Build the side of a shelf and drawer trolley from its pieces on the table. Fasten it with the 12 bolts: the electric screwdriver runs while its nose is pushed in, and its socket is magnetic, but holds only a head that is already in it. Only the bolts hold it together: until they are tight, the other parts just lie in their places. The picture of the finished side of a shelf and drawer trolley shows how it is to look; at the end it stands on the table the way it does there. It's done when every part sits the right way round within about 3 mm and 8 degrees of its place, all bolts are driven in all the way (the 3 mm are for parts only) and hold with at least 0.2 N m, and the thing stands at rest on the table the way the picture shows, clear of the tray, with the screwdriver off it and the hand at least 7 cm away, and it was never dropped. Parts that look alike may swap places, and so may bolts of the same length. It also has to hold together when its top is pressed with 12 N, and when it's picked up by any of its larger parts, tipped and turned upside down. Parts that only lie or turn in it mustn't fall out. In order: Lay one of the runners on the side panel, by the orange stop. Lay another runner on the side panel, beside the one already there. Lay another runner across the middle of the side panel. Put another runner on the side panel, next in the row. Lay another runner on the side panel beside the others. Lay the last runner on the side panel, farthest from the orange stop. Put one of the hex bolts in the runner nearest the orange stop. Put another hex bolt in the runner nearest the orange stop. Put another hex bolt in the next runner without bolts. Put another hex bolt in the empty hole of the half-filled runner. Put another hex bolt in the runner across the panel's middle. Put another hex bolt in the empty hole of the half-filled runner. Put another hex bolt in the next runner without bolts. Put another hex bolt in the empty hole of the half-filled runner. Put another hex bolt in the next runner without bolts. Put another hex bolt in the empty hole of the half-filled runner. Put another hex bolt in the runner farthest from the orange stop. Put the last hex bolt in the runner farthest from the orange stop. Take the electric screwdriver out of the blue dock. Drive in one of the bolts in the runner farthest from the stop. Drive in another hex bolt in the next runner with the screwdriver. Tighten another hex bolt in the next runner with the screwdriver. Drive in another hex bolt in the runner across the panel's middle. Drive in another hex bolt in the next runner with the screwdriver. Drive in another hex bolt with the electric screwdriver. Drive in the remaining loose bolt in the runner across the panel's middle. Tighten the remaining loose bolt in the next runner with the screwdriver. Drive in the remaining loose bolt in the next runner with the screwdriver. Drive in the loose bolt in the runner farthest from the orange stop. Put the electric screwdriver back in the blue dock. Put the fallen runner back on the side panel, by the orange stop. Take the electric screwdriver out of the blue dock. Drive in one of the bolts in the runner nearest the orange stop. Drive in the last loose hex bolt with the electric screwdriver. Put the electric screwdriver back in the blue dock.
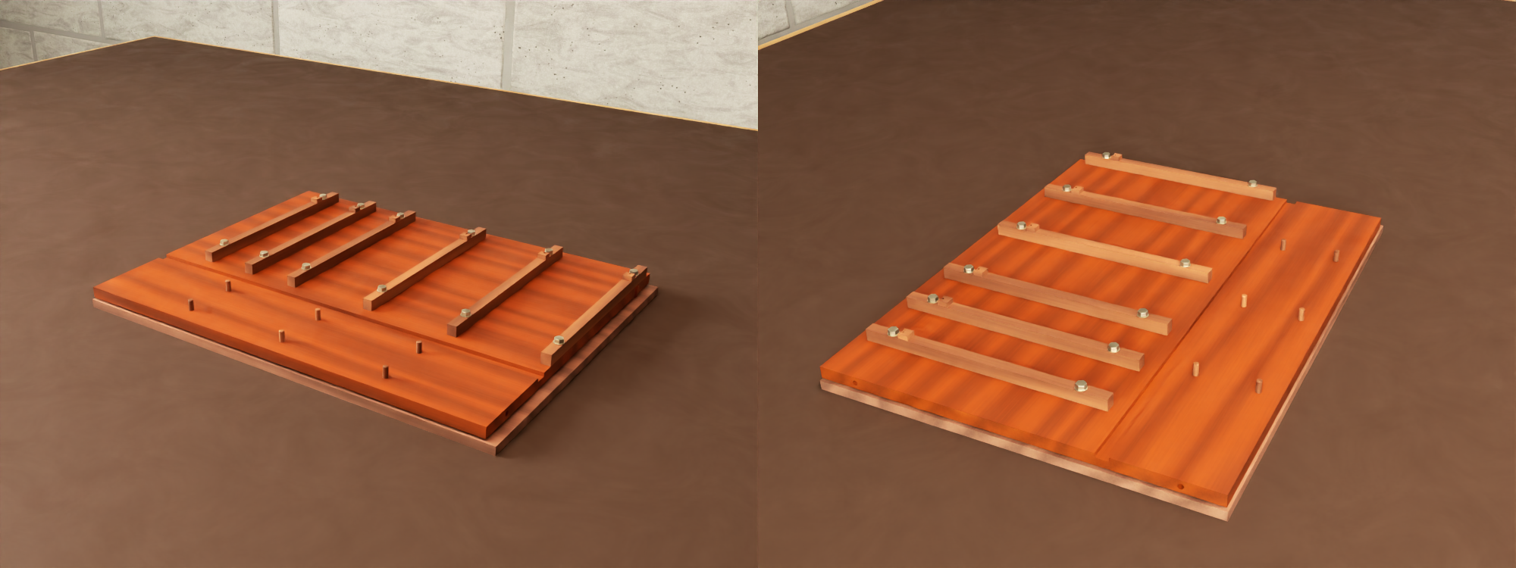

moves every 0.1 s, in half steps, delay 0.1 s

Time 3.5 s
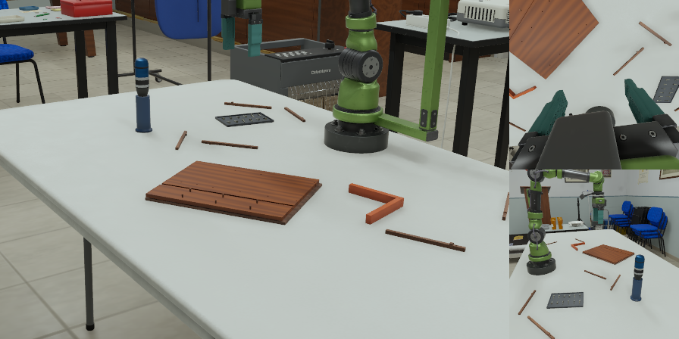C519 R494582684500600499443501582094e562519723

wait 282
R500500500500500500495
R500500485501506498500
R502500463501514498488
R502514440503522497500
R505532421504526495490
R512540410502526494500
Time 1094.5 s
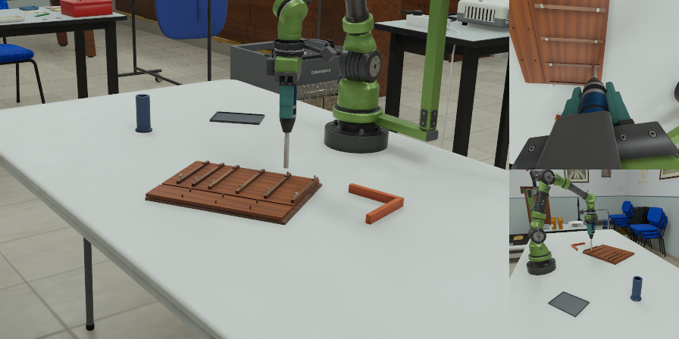C519 R520610648500600500516500599037e557522710

R502504499
R501504498
R501502498
R500500500
R500500500
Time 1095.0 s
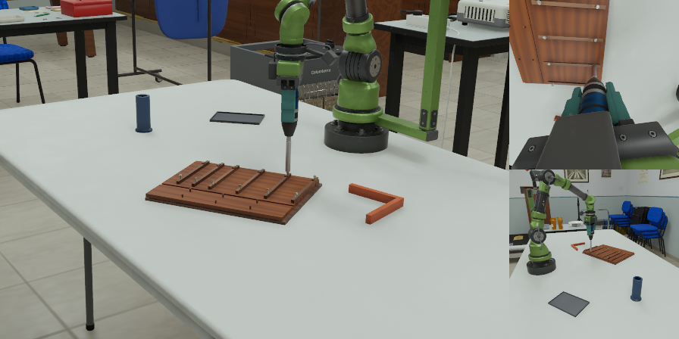C519 R521612648500600500516500599037e557522709

R500500500
R500500500
hold
hold
hold
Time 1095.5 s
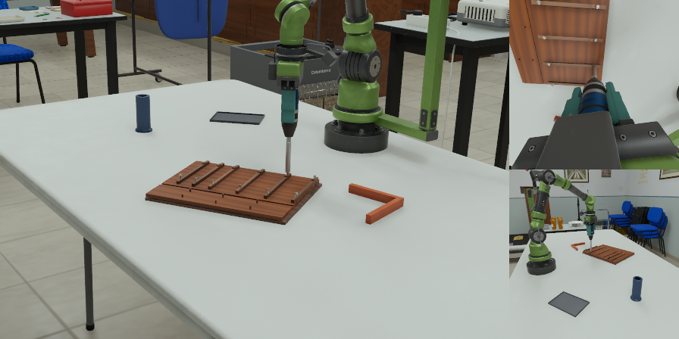C519 R521612648500600500516500599037e557522709

R499500502500504500500
R501500502500536500500
R501500502500580500500
R501500502500604500500
R502500501500604500500
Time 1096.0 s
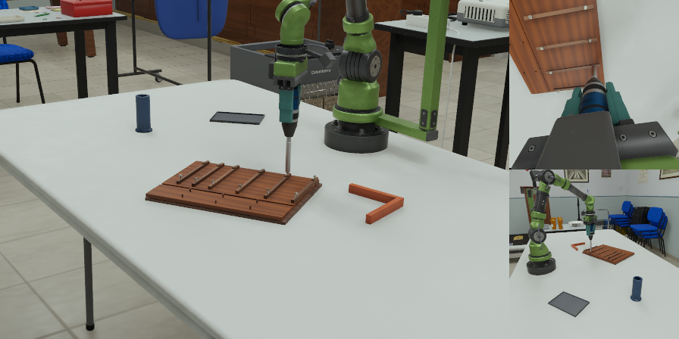C519 R521612648500600500544500590037e558522709

R502500501500572500500
hold
R500500500501506498500
hold
hold
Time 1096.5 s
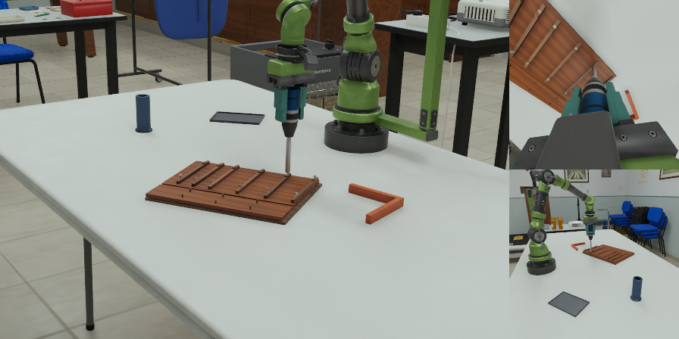C519 R521612649499600500583500556037e558522709

hold
hold
hold
hold
hold
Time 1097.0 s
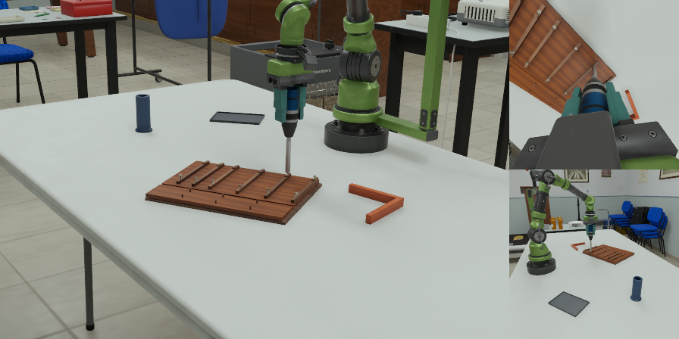C519 R521612649500600500583500555037e558522709

hold
hold
hold
hold
hold
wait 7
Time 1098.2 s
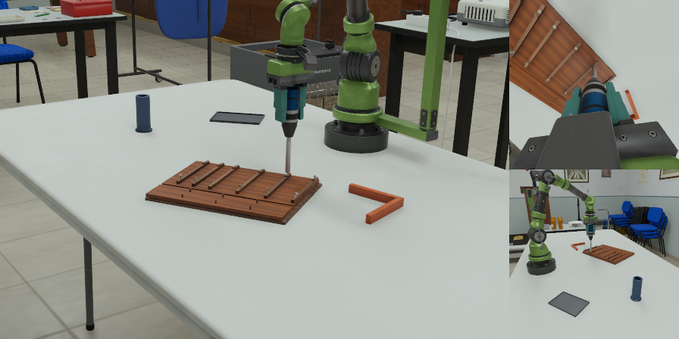C519 R521612649500600500583500555037e558522709

hold
hold
hold
hold
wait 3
R501502502
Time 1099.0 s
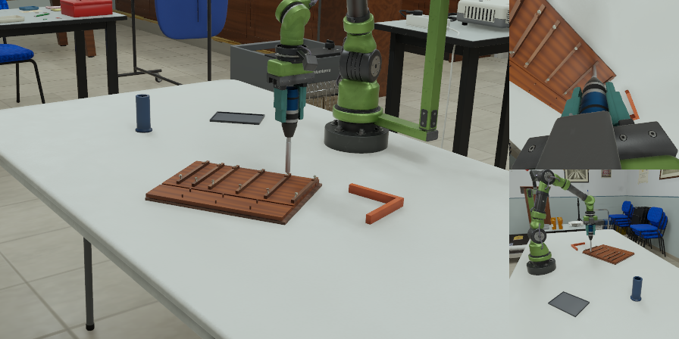C519 R521612649500600500583500555037e558522709

hold
hold
hold
hold
hold
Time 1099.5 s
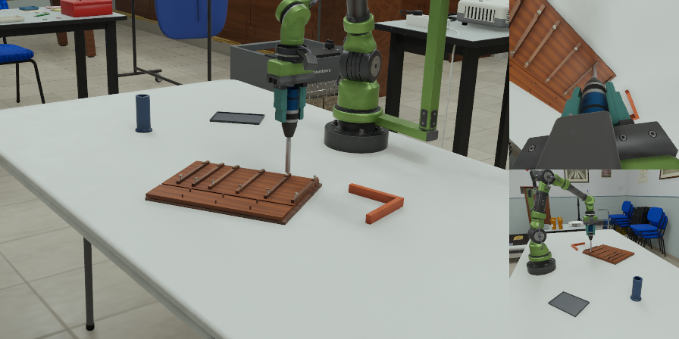C519 R521612649499600500583501555037e559522709

hold
hold
hold
R500500500
R500498500500492500500
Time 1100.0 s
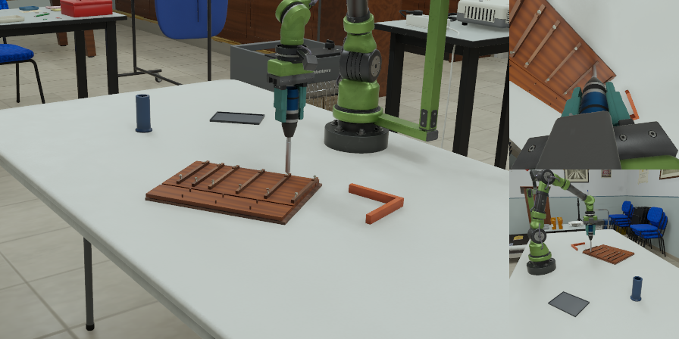C519 R521612649499600500583501555037e559522709

R500498500500454500500
R500498500500414500500
R499498498502396499500
R499498498502400499500
R500498500500438500500
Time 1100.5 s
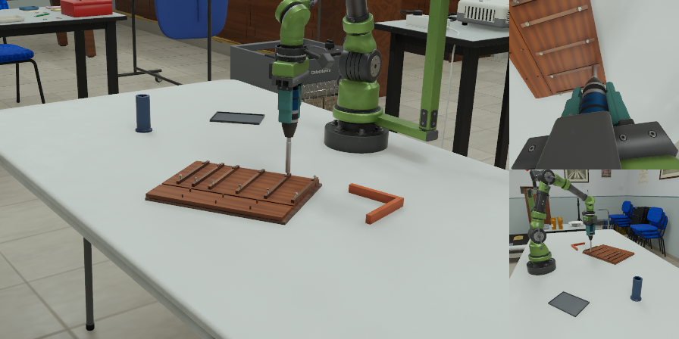C519 R521612648500600500534500594037e558522709

R500496500498478499500
hold
R500498500500500500500
hold
hold
hold
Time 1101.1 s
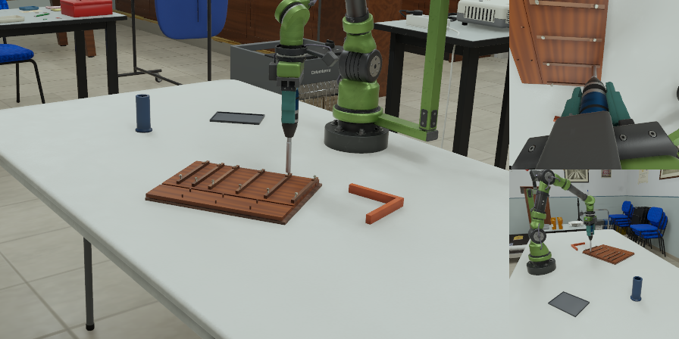C519 R521612648500600499516501599037e557522709

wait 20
R501496498
R499496498
R498498499
R498500501
R498502501
hold
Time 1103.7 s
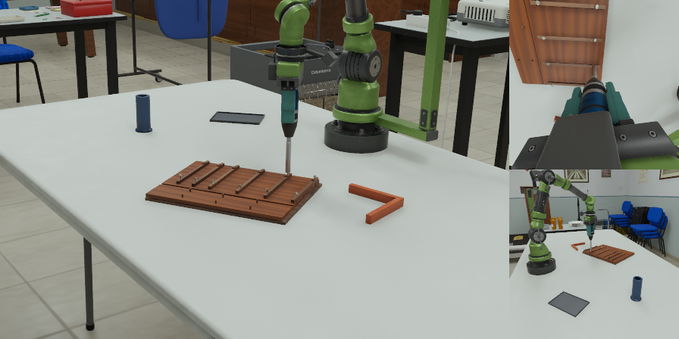C519 R521612648500600499516501599037e557522709

hold
hold
hold
hold
hold
